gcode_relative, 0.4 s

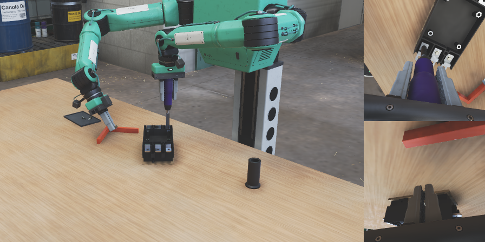R 601 -151 825, -15 54 -83, -87 -47 -16, 4. L 465 8 951, 0 0 -100, 87 -50 0, 35. Camera 1588 1117 1479, -68 -63 -37, -68 73 1

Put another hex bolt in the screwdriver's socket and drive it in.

T1 G91 G1 X9.4 Y52.0 Z-1.4 A4.2 B9.7 C-9.1 S0.3
T2 G91 G1 X0.0 Y-0.1 Z0.0 A0.0 B0.0 C0.0 S0.4
